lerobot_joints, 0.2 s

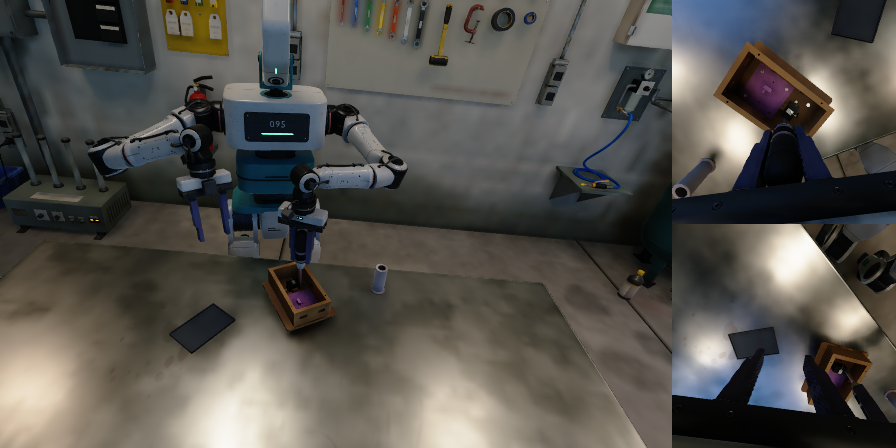R joints 74 49 -59 120 81 -103 41, 433 -188 229, 19 9 -98, -42 91 0, 60. L joints 78 19 -78 93 79 -99 44, 458 52 149, 1 0 -100, -45 -89 -1, 34. Torso joints 358. Base. Camera 1312 -71 855, -80 20 -56, 19 98 9
{"right_j1.pos": 73.7, "right_j2.pos": 48.6, "right_j3.pos": -58.7, "right_j4.pos": 119.5, "right_j5.pos": 81.3, "right_j6.pos": -102.6, "right_j7.pos": 40.7, "right_grip.pos": 47, "left_j1.pos": 78.4, "left_j2.pos": 19.5, "left_j3.pos": -78.0, "left_j4.pos": 92.7, "left_j5.pos": 79.1, "left_j6.pos": -98.5, "left_j7.pos": 44.3, "left_grip.pos": 27, "t1.pos": 358.3, "forward.pos": 0.0, "left.pos": 0.0, "turn_left.pos": 0.0}

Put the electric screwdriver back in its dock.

{"right_j1.pos": 73.7, "right_j2.pos": 48.5, "right_j3.pos": -58.7, "right_j4.pos": 119.3, "right_j5.pos": 81.3, "right_j6.pos": -102.6, "right_j7.pos": 40.5, "right_grip.pos": 47, "left_j1.pos": 77.8, "left_j2.pos": 19.7, "left_j3.pos": -78.3, "left_j4.pos": 92.6, "left_j5.pos": 78.8, "left_j6.pos": -97.7, "left_j7.pos": 43.9, "left_grip.pos": 19, "t1.pos": 357.8, "forward.pos": 0.0, "left.pos": 0.0, "turn_left.pos": 0.0}
